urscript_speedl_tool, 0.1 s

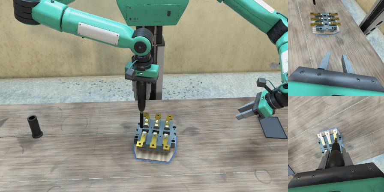R -9 567 772, -1 100 -1, -98 -1 22, 35. L 371 654 771, -62 72 32, 45 -1 89, 36. Camera 864, 0 60 80, 100 0 0

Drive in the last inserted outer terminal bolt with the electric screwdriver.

speedl(in_tool([-0.005, -0.005, 0.004, 0.00, 0.00, 0.00]), a=5) # right
rq_move(254) # right
speedl(in_tool([0.000, 0.000, 0.000, 0.00, 0.00, 0.00]), a=5) # left
rq_move(172) # left
